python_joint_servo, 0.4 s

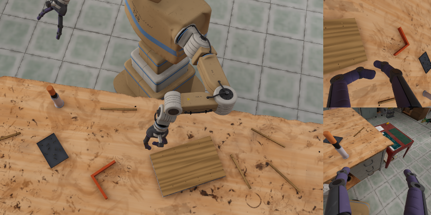R joints 138 54 -121 138 -64 -25 -106, 458 -295 231, 74 6 -67, 8 -100 0, 126, tips 0 -74 146, 0 74 147. L joints 127 71 -113 113 -77 -8 -82, 439 460 168, 45 8 -89, 77 -54 34, 0, tips 0 -1 146, 0 -11 109. Torso joints 412. Base. Camera 697 807 1742, -25 -27 -93, -78 63 2
right.servo_j([2.403, 0.948, -2.112, 2.414, -1.113, -0.439, -1.844])
right.gripper.move(0.126)
right.move_thumb(0.000, -0.074, 0.146)
right.move_index(0.000, 0.074, 0.147)
left.servo_j([2.213, 1.238, -1.973, 1.964, -1.347, -0.131, -1.432])
left.gripper.move(0.000)
left.move_thumb(0.000, -0.001, 0.146)
left.move_index(0.000, -0.011, 0.109)
torso.move(0.412)
base.move(0.000, 0.000, 0.000)

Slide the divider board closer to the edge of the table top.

right.servo_j([2.403, 0.947, -2.113, 2.414, -1.113, -0.438, -1.844])
left.servo_j([2.139, 1.281, -1.977, 1.645, -1.364, -0.050, -1.283])
left.move_index(0.000, -0.011, 0.108)
